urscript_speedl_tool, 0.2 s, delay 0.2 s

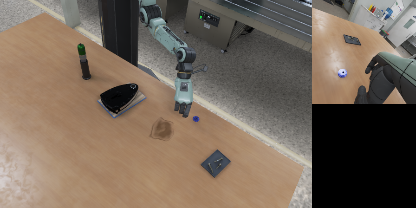R 202 947 747, 2 100 -3, -7 -3 -100, 26, tips 22 25 128, 22 88 130, 8 52 89, -14 49 79. Base. Camera 998, 6 77 63, 100 -7 0

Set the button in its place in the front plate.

speedl(in_tool([0.096, 0.028, 0.059, 0.05, -0.05, -0.21]), a=5)
rq_move(196)
set_thumb([0.000, 0.000, 0.000])
set_index([0.000, 0.000, 0.000])
set_middle([0.000, 0.000, 0.000])
set_ring([0.000, 0.000, 0.000])
set_base([0.000, 0.000, 0.00])
